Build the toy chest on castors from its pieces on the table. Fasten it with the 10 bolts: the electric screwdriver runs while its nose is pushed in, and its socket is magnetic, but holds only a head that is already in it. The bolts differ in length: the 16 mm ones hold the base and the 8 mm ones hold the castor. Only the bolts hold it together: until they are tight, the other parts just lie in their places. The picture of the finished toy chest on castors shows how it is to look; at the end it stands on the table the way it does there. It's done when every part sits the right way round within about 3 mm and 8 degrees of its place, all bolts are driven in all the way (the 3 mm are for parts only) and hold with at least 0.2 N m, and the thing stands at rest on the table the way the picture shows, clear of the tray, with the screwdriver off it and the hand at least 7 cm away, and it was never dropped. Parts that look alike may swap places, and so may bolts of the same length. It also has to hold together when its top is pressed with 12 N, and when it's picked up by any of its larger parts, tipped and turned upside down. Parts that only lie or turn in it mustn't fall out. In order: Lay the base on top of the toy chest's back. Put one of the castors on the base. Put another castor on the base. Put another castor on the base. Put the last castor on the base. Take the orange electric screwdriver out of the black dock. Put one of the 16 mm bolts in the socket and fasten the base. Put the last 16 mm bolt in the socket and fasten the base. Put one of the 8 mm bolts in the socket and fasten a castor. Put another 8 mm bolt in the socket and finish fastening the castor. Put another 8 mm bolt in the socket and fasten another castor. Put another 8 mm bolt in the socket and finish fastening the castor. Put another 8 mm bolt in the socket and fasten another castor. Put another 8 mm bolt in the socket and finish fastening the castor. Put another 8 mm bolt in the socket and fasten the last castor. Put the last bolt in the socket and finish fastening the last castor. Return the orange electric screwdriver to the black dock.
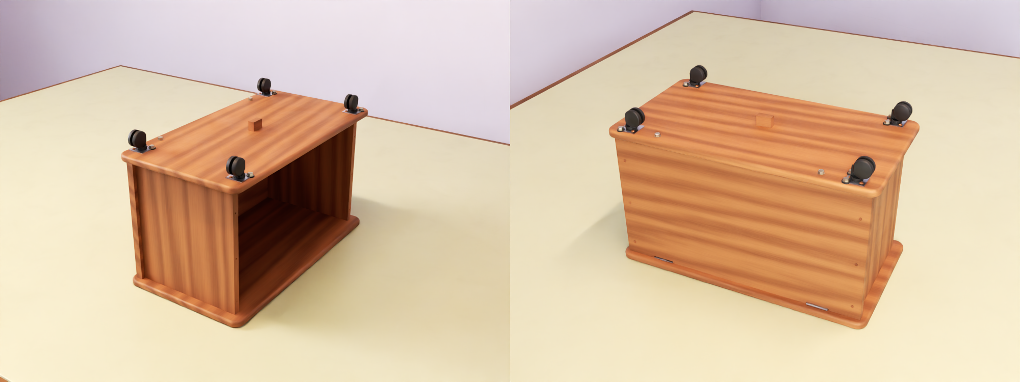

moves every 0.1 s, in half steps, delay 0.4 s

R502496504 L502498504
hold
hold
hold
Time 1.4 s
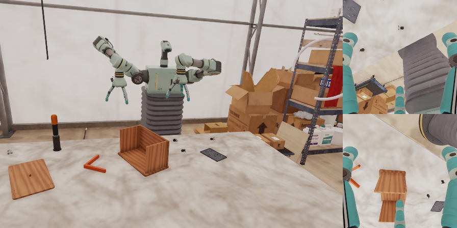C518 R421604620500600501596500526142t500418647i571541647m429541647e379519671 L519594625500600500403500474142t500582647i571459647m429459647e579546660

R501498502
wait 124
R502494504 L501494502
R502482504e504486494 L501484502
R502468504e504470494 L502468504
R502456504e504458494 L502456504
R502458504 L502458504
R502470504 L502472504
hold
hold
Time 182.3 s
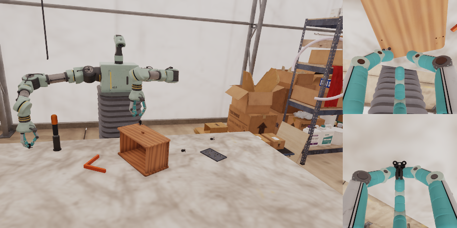C518 R298666561501600500414501449011t500485645i511506644m489506645e277584625 L455614581500600500445500417027t500522646i518489646m482489646e505560631

hold
hold
hold
hold
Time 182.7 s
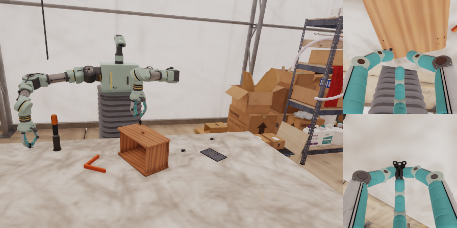C518 R299665561500600500414501449011t500485645i511506644m489506644e277584625 L456614581500600500445500417027t500522646i518489646m482489646e505561632

hold
hold
hold
hold
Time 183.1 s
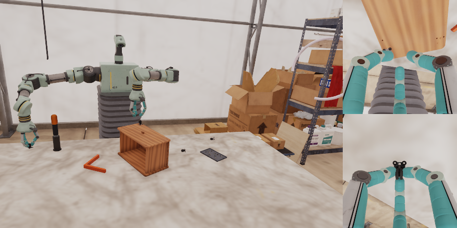C518 R298665561501600500414501449011t500485645i511506644m489506644e277584625 L456614581500600500445500417027t500522646i518489646m482489646e505560632

Ri497496498
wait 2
Rt500504498i496497498
R502494504 L502498506
R503486503 L511496511
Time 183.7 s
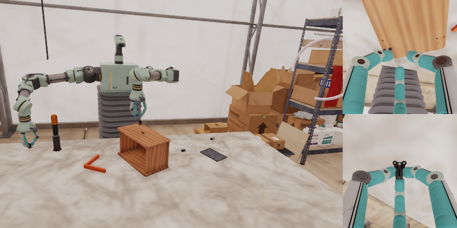C518 R299665561501600500414501449011t500485645i511506644m489506644e277584625 L456614581500600500445500417027t500522646i518489646m482489646e505561632

R508470503 L523494519
R512442502 L544492532
R519414503 L563488547
R523386503500502500500 L583486565
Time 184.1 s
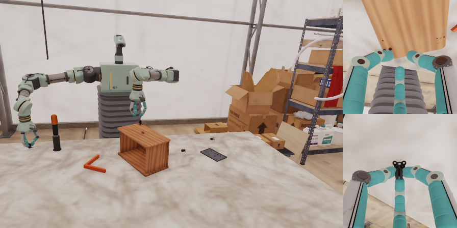C518 R299665561501600500414501449011t500485645i512506644m489506644e277584625 L456614581500600500445500417027t500522646i518489646m482489646e505561632

R526366504 L597482577
R526354504 L605482584
R526350506500502500500 L610482586
R528348506 L610482586
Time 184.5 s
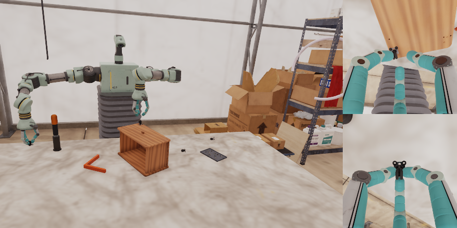C518 R300659561501600500414501449011t500485645i512506644m489506644e277582626 L460614585500600500445500417027t500522646i518489646m482489646e510560635

R532348504500504500500 L612482586
R543358504 L612482586
R555374503500504500500m503498498 L613482585
R576402505502506499500 L613480585
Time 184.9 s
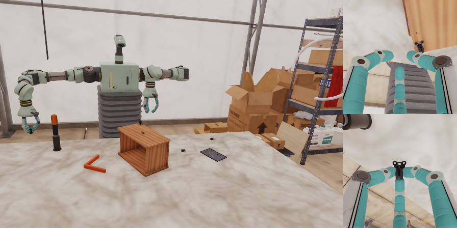C518 R304639562501600500413501450011t500485645i512506644m489506644e276578627 L475611596500600499445499417027t500522646i518489646m482489646e524559647

R596428506502508499500e539486443 L613480585
R618458507503510501500 L612480586e549502616
R634478509501510502500e550486433 L612480587
R644492512500510500500e556488431 L611482588e534510618
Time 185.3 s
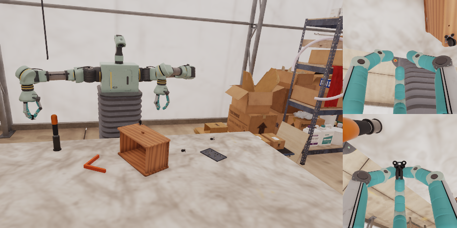C518 R309618562501600500413500451011t500485645i511506644m489506644e278575623 L492609609500600499445499417027t500522646i518489646m482489646e536557664

R649496514500510500500 L610482586
R653498514500512500500 L600484579
R654498511500512500500e585494419 L590484571
R655496509500512500500 L571484555e507506564
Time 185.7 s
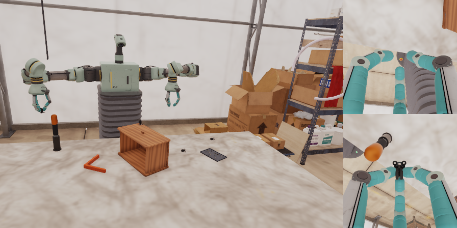C518 R325609562501600500411501455011t500485645i512506644m489506644e284574615 L508606621500600500445500417027t500522646i518489646m482489646e544557682

R655496507499510498500e599486422 L552488541
R653500508499510498500 L530494526e501508523
R650498507499512498500e613490429
R650498507499512498500 Le500506500
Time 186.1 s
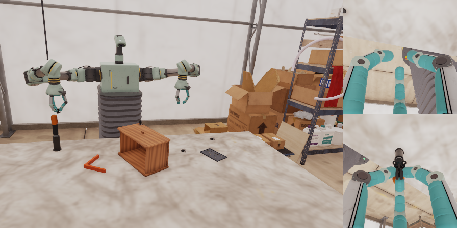C518 R347609564500600500408500460011t500485645i512506644m489506644e294573604 L524604633500600500445499417027t500522646i518489646m482489646e547558699

R649498509500512500500e625488441
R649498509500510500500 Le500506494
R648500512500510500500
R651494513499512498500 L498494501
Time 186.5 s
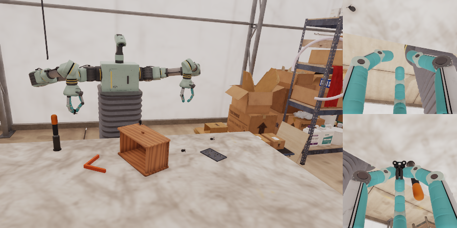C518 R370609565500600500406500466011t500485645i511506644m489506644e309571592 L531603638500600500445500417027t500522646i518489646m482489646e548558705

R651498513499512498500
R648508512499512498500
R643516510500510500500
R629532509500510500500
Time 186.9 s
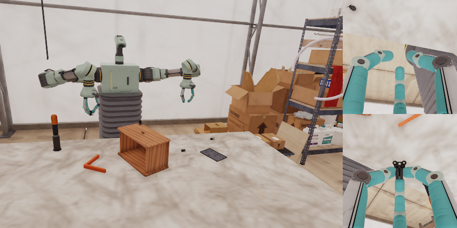C518 R393609566499600501404499471011t500485645i511506644m489506644e328570584 L531603639500600500445500417027t500522646i518489646m482489646e548559705

R614544509
R586552508499506498500
R560554508m502499499
R533546506
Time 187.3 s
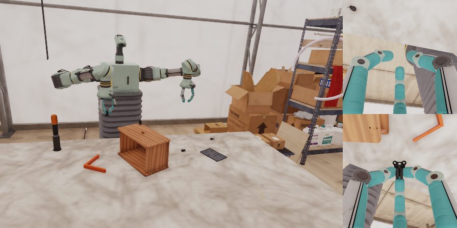C518 R416610568499600500403500477011t500485645i511506644m489506644e349569580 L531603638500600500445500417027t500522646i518489646m482489646e548559705

R514532503499502498500
R503518501
hold
hold
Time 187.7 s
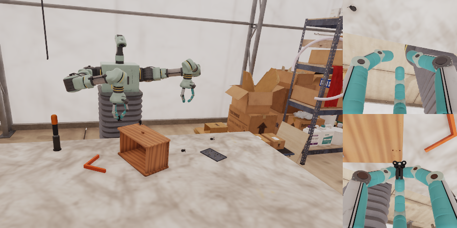C518 R431617569499600501402499481011t500485645i511506644m489506644e364573580 L532603638500600500445500417027t500522646i518489646m482489646e548559705

hold
hold
hold
hold
